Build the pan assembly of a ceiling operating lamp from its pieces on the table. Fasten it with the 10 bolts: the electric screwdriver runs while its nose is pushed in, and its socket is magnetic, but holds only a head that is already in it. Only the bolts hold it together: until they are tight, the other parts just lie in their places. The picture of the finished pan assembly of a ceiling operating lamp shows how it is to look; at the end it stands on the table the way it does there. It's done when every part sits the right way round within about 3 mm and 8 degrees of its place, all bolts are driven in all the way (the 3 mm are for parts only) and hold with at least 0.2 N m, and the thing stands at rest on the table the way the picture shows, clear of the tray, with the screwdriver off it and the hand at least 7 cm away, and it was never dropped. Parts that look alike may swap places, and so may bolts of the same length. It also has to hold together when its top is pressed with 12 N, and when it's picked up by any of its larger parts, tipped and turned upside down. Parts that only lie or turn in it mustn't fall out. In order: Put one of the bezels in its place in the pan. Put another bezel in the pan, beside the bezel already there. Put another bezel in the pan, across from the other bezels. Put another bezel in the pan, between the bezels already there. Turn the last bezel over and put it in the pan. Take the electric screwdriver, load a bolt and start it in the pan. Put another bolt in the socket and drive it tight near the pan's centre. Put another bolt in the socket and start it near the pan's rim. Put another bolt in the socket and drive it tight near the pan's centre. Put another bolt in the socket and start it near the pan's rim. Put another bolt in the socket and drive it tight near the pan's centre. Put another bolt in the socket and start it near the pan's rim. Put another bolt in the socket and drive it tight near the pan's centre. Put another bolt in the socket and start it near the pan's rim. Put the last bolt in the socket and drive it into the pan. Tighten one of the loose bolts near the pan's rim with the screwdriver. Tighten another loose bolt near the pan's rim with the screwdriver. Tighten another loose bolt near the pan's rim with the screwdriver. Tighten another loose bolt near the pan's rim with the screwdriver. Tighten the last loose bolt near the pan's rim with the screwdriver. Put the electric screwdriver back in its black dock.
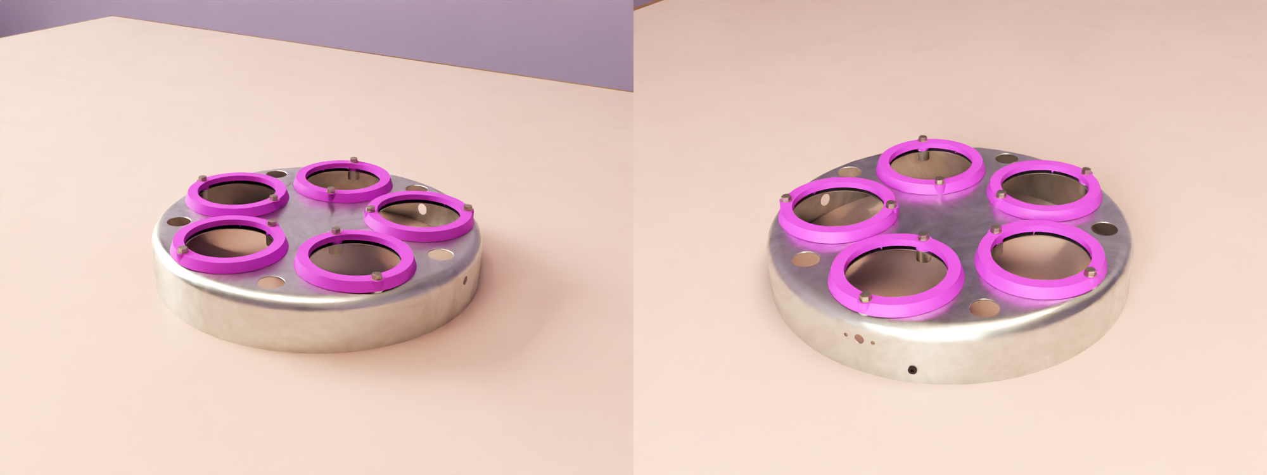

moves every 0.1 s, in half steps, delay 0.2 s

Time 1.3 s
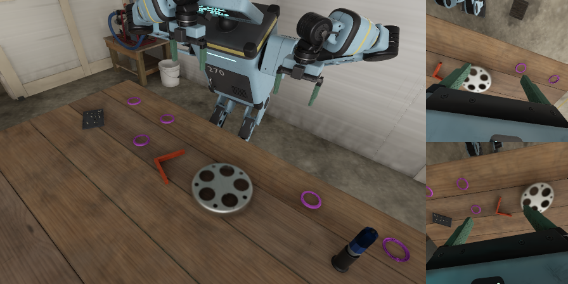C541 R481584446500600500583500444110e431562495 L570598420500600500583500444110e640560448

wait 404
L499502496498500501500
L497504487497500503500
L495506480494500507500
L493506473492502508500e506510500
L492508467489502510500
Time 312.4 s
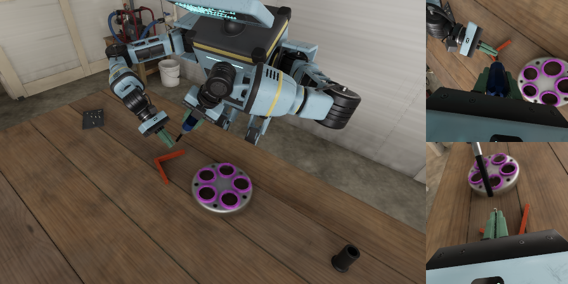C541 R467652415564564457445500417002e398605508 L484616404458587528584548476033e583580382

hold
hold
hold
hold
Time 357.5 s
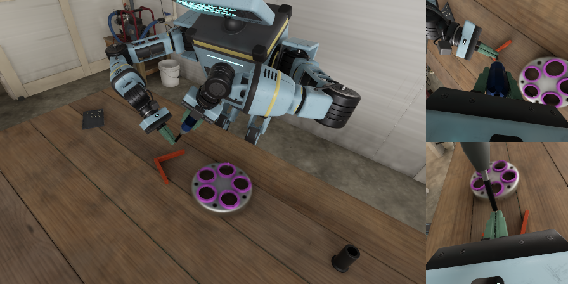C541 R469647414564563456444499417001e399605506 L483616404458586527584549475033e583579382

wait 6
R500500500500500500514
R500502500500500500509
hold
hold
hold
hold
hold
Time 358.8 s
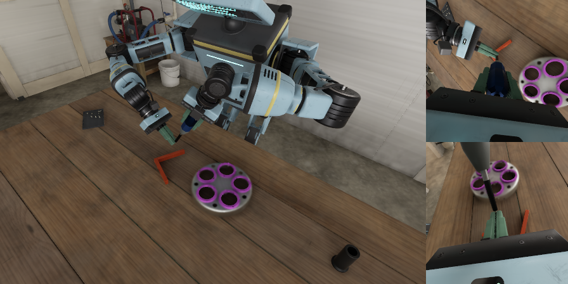C541 R469647414564563456444499417001e399605506 L483616404458587527584549475033e583579382

R498496501 L502496499
R493492504 L505494497500498500500
R484488512502502499500 L508492486500496494500
R474488520507504498500 L512496470499490487500
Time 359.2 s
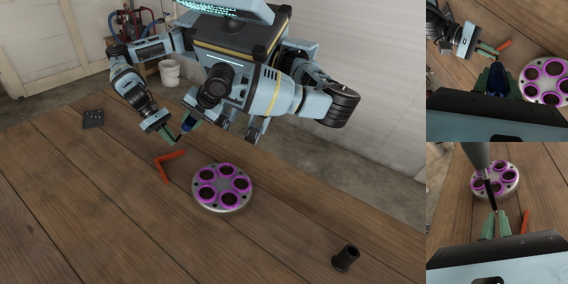C541 R469647414564563456444499417010e399605506 L484616404458587527584549475033e583579382

R459488529514510495500 L516502453497484481500
R444492539522514493500 L521508435494478474500
R432498548532520490500 L525514420492470467500
R421506556538528489500 L524520407489464462500
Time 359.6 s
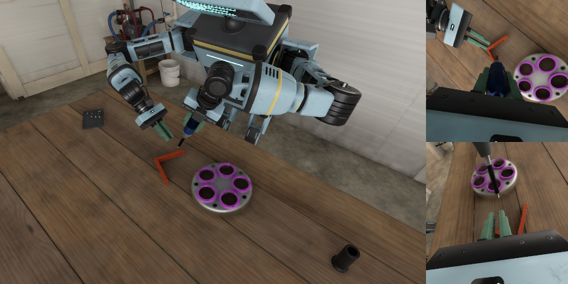C541 R463644418563565457441505419010e397603512 L486616398464590523589541481033e582577382

R416512561542532488500e487476559 L524526407487462463500
R415514563545534487500 L522528417485466469500
R413514562546536489500 L517530434486472476500
R413514562546536491500 L511528451489480480500
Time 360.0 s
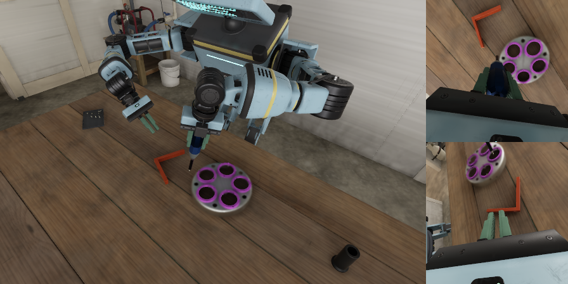C541 R446645430561570463428530437010e394599524 L491620379485598510599515503033e576574383

R413516564546536491500 L508526469493488488500
R413516564546538491500 L504522486497494495500
R415516563545538493500e499484535 L501516496
R415516563545540495500 L500510500e498498501
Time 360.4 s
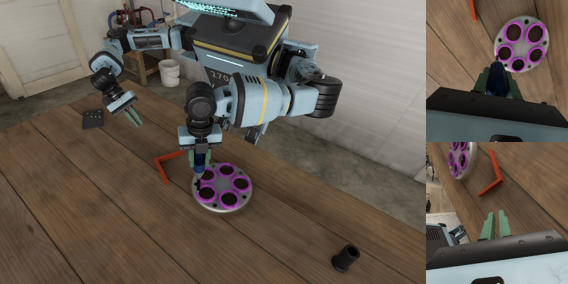C541 R427648444558576472419552473010e393596535 L494627368499600501598501518033e570574383

R413514564544540497500e502488525 L500504500498500499500
R411514564542540498500 Le500496500
R412514562541540500500
R415524565543542501500
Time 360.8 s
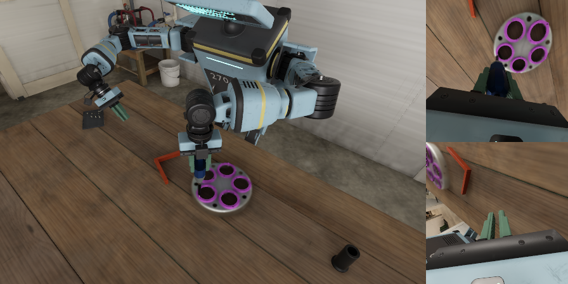C541 R409652458555582482420558517010e393594542 L495630367500600500598500519033e570574384

R413514562541542502500
R413512564541542502500
R413512564540544504500
R413514562540544506500
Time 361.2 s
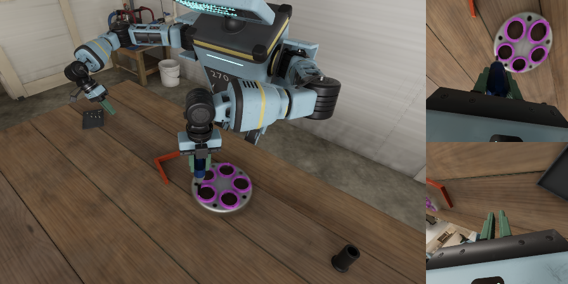C541 R390655471551586491432546557010e393592545 L494630367500600500598500519033e570574383

R413514562539542508500
R416516559537540508500
R427522551531536508500
R441528543525530507500e498504467
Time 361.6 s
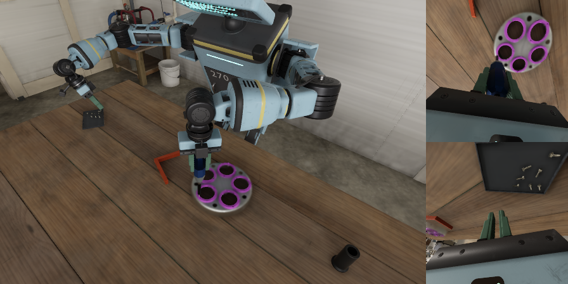C541 R371658486546589501456523587010e393592543 L494630367500600499598500519033e570574383

R459534531519522507500
R471534517511512505500
R485536509505506503500
R495534503 L500498500
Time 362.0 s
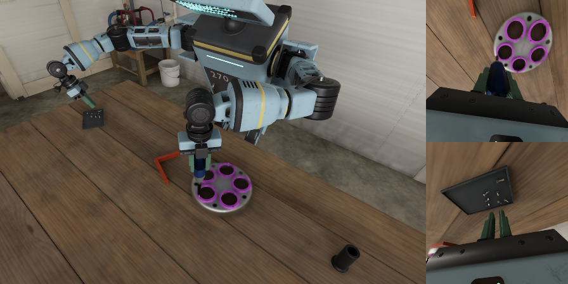C541 R358664495543590508477503597010e392594536 L494630367500600500598500519033e570575383

R499526502
R501516498
R501508498
hold
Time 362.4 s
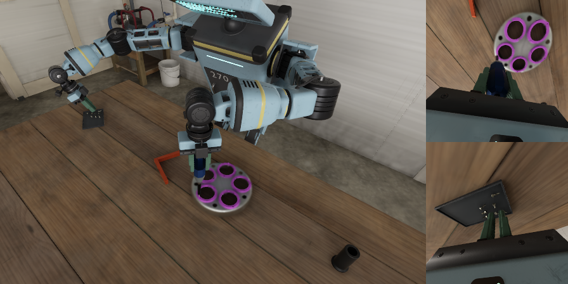C541 R356671497542590509480500598010e393598533 L494630367500600499598500519033e570575383

hold
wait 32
R500502500
R500508500 L499502502
R500514500502500499500 L499506504
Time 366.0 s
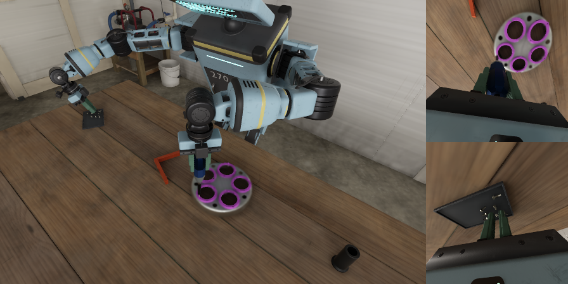C541 R356672496542590509480500598010e393598532 L494630367500600500598500519033e570575383

R500514500 L499506502
R500510500 L500502500
R500506500 L500502500
L499504502
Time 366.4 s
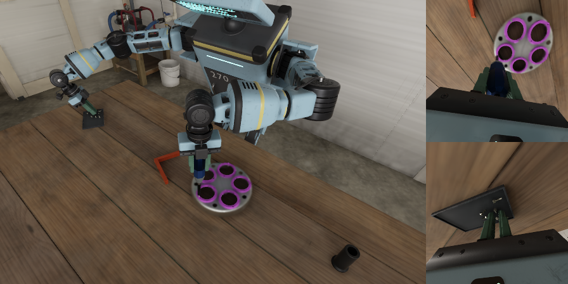C541 R356674496543590510480499598010e393600530 L494631368500600500598500519033e570575383

hold
hold
hold
hold
